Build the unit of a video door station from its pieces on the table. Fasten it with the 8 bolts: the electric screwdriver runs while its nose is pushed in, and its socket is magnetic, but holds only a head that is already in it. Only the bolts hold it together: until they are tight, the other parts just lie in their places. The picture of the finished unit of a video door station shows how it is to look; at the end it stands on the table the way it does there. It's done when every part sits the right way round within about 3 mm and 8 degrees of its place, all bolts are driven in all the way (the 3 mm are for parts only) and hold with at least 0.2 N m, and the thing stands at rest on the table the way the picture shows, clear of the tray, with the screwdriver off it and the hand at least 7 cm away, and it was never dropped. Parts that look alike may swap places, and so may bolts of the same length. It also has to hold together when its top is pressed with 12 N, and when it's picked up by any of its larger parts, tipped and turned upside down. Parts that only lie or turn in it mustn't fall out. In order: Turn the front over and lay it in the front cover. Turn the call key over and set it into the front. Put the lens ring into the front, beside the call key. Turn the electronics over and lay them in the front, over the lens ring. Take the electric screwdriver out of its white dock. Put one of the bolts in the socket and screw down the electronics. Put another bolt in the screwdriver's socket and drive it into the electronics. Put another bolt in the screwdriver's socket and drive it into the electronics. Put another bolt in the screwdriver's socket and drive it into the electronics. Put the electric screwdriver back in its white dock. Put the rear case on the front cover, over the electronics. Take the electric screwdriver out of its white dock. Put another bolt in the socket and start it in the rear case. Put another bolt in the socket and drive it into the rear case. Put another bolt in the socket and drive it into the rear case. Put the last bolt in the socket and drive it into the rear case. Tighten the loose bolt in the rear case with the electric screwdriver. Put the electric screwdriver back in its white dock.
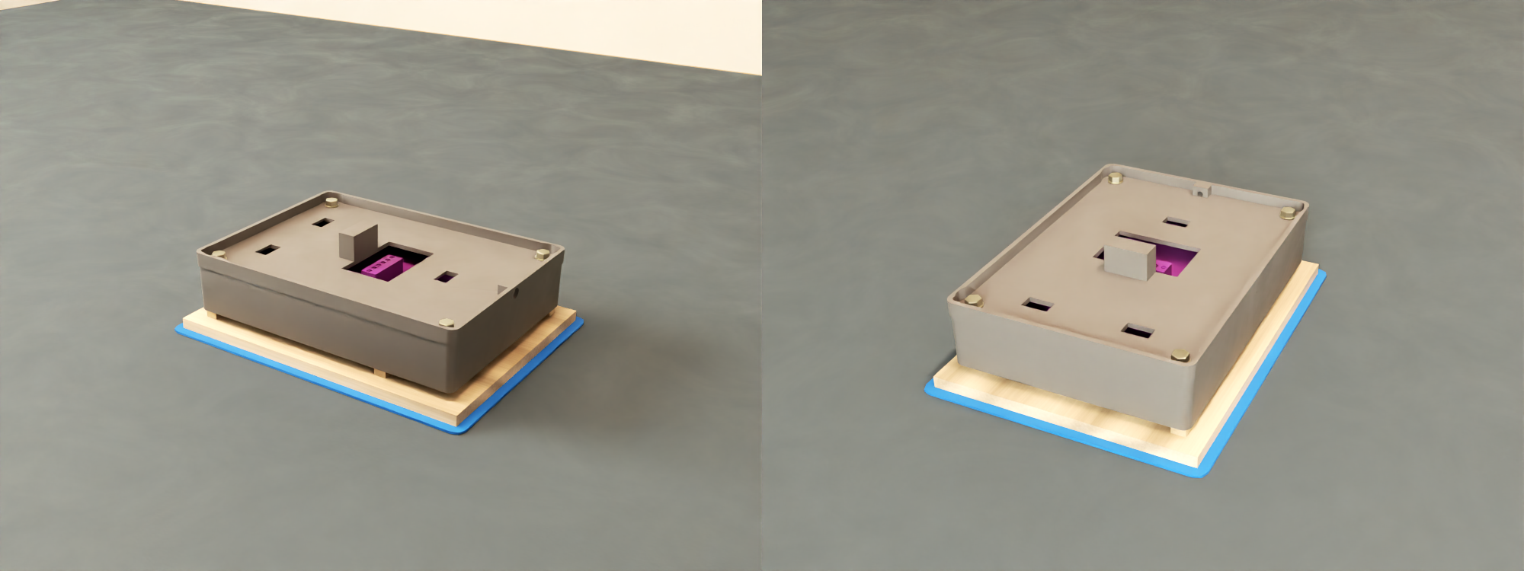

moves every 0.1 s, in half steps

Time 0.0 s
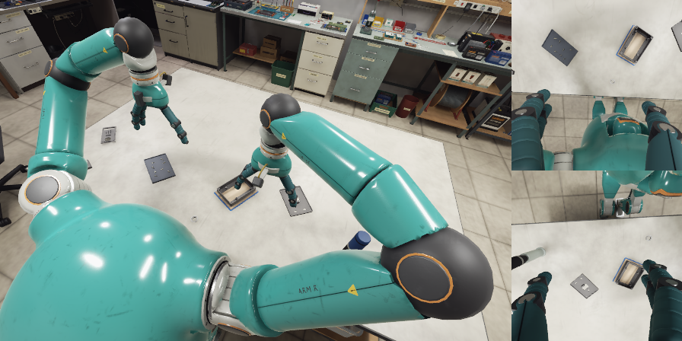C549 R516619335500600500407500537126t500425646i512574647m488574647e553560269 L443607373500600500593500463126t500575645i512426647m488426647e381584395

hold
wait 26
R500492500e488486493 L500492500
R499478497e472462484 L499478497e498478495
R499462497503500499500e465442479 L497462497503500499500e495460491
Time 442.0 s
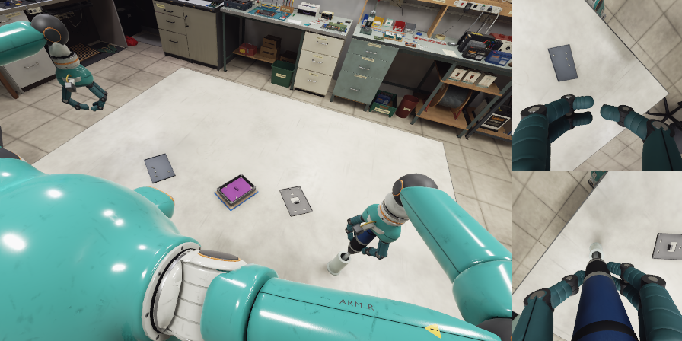C549 R582644315497600502461497592027t500477644i512521646m488522646e563560246 L372621412500600500405500469008t500513629i512488631m488488631e317579363

R500544500
R498534499
R498524499
R499514502
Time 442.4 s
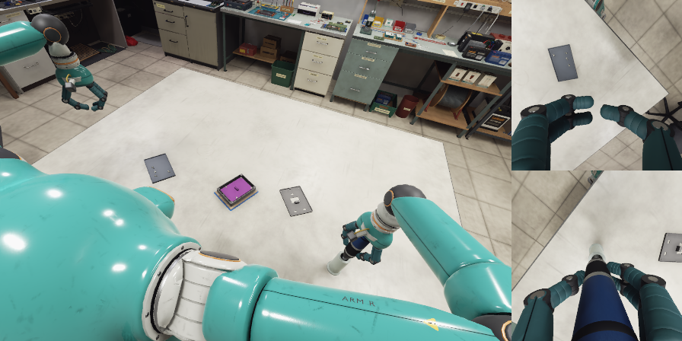C549 R582651315498600502461497592027t500477644i512521646m488522646e565563248 L372621412500600500405500469008t500513629i512488631m488488631e317579363

R500506500
R500500500
hold
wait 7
R500498500501500503500
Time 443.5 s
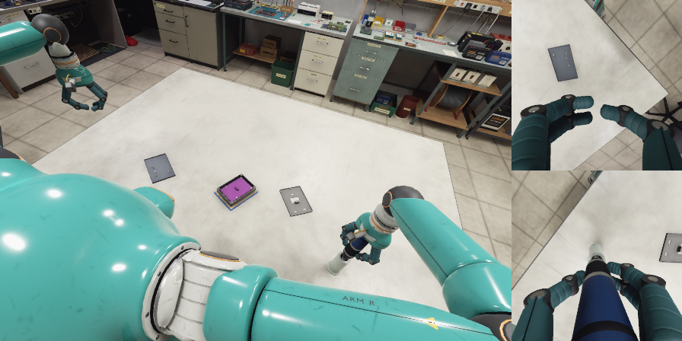C549 R582652315498600502461497592027t500477644i512521646m488522646e565564248 L372621412500600500405500469008t500513629i512488631m488488631e317579363

hold
R500500500501500498500
R498502499
R498506499
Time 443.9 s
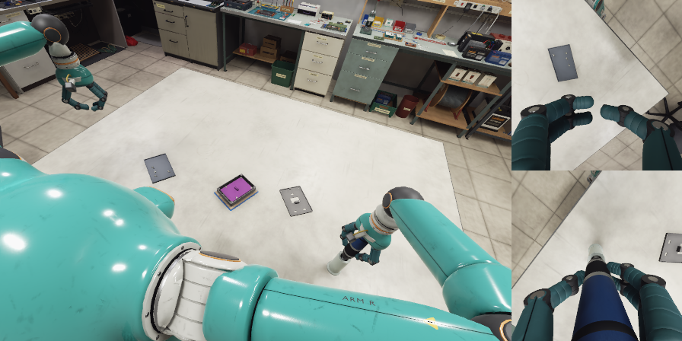C549 R582653315498600503461497592027t500477644i512521646m488522646e565564248 L372621412500600500405500469008t500513629i512488631m488488631e317579363

R499510497502500501500
R498512499
R498512499
R500508500
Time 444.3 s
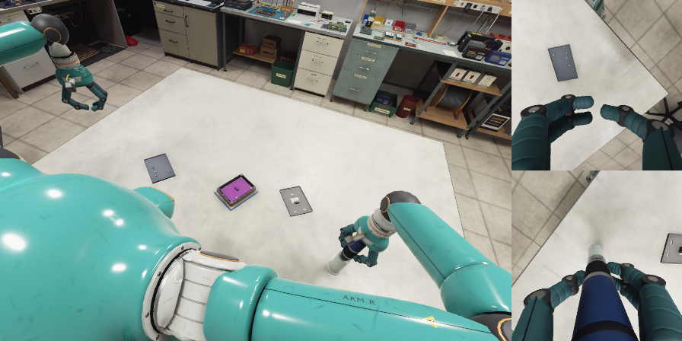C549 R582656315497600503461496592027t500477644i512521646m488522646e565565248 L372621412500600500405500469008t500513629i512488631m488488631e317579363

R500506500t500524490i500481493m500481493
R500504500t500508497i500493498m500493498
Rt500499500i500501500m500501500
Rt500498500i500502500m500502500
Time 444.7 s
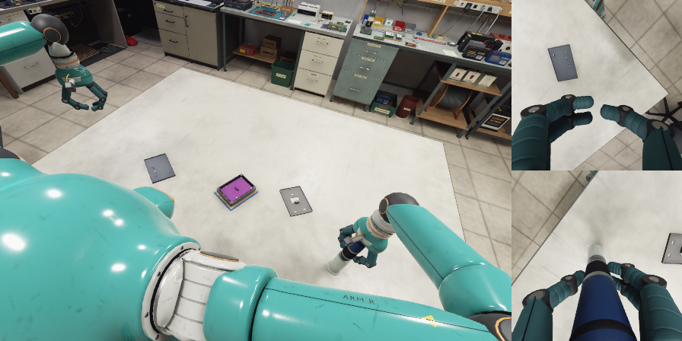C549 R582657315497600503461496592030t500475645i512523646m488523646e566565248 L372621412500600500405500469008t500513629i512488631m488488631e317579363

Rt500497500i500503500m500503500
Rt500497500i500504500m500504500
Rt500488500i500513500m500513500
Rt500487501i500514500m500514500
hold
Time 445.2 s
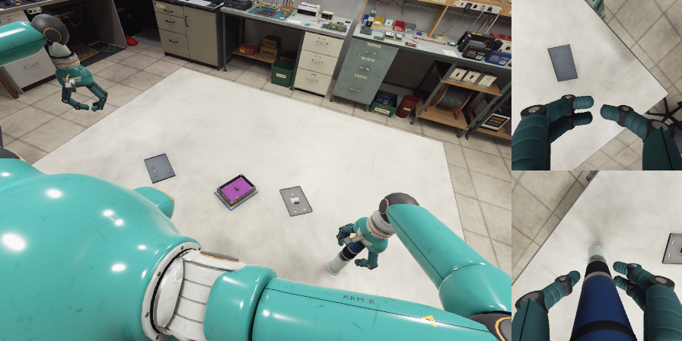C549 R582657315497600503461496592051t500465645i512534647m488534646e566565248 L372621412500600500405500469008t500513629i512488631m488488631e317579363

Rm500505500
Rt500498500
hold
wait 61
R500498500
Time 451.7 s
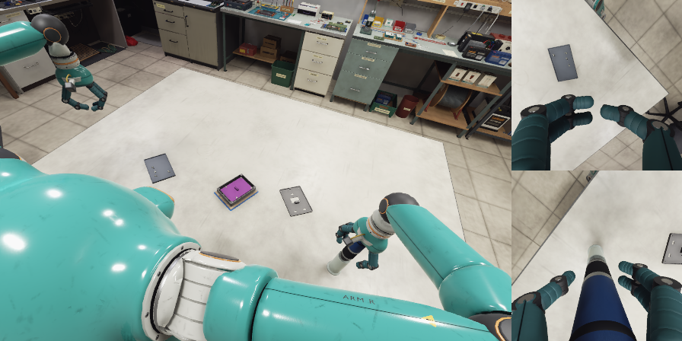C549 R582657315497600503461496592061t500460645i512539646m488539646e566565248 L372621412500600500405500469008t500513629i512488631m488488631e317579363

R500490500
R500480500
R500468500
R500456500
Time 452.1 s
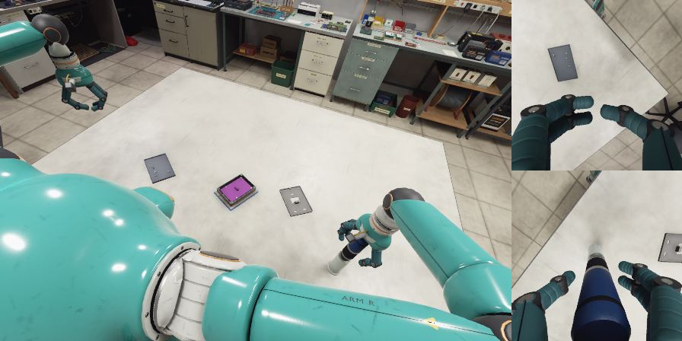C549 R582651315498600503460496592061t500460645i512539646m488539646e565563247 L372621412500600500405500469008t500513629i512488631m488488631e317579363

R500446500
R500440500
R500438500e488484486
R499438502500502500500t500497500i500503500m500503500
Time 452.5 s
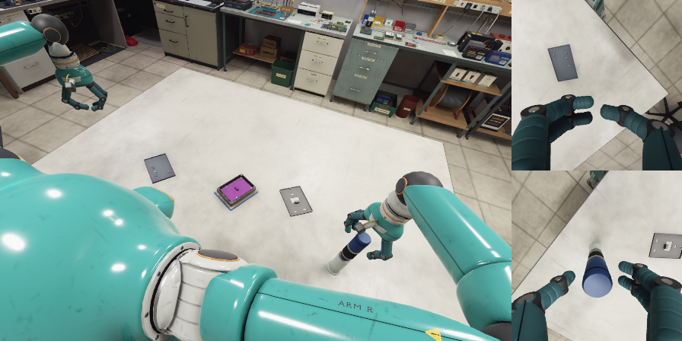C549 R582638315497600504461496592062t500460645i512539646m488539646e562558245 L372621412500600500405500469008t500513629i512488631m488488631e317579363

R496438509498508499500
R493442521498516499500t500496500i500504500m500504500
R485454541499528502500t500496500i500504500m500504500
R477472560499542502500t500496500i500504500m500504500
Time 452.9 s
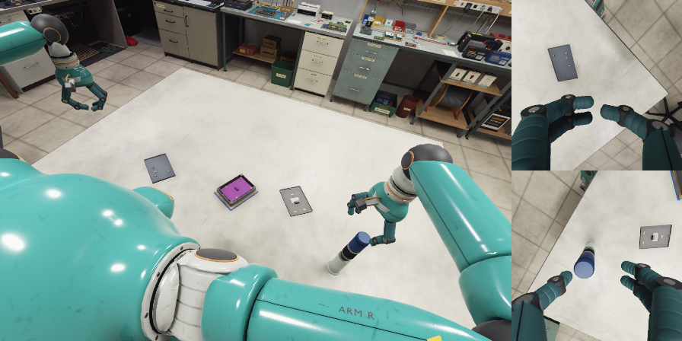C549 R580627321498600503476496597070t500455645i512543646m488543646e563560246 L372621412500600500405500469008t500513629i512488631m488488631e317579363

R473496575497554501500t500495500i500505500m500505500
R469516585497562501500
R466534586497564501500t500496500i500504500m500504500
R466546586498564499500
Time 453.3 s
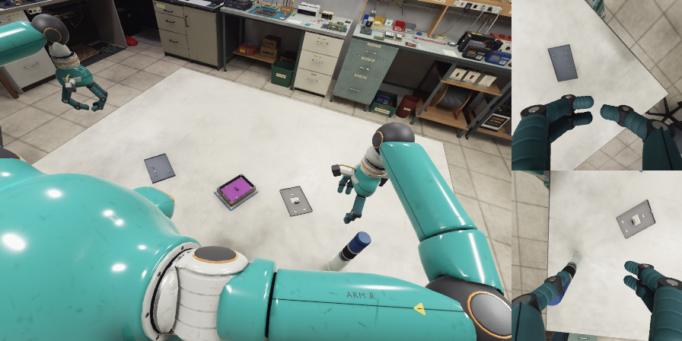C549 R573631339498600502522498598080t500451646i512548647m488548646e572578261 L372621412500600500405500469008t500513629i512488631m488488631e317579363

R467554584498562499500
R470556583498560499500e504556584
R469560580498560499500
R469564578500558500500
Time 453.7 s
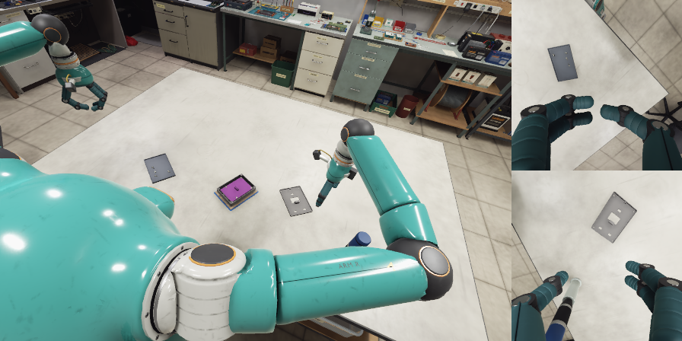C549 R566644357499600500562500578082t500450646i512549646m488549646e573591281 L372621412500600500405500469008t500513629i512488631m488488631e317579363

R471568575500554500500
R473570571501552498500
R475576565501548498500
R477580560501542498500
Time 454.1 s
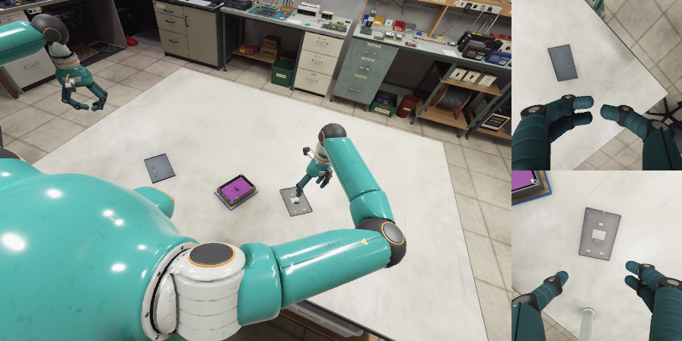C549 R560660372500600500587500550082t500450646i512549646m488549646e569603296 L372621412500600500405500469008t500513629i512488631m488488631e317579363

R482582549501536498500
R486582540500530500500
R488572528500522500500
R492558518503514499500
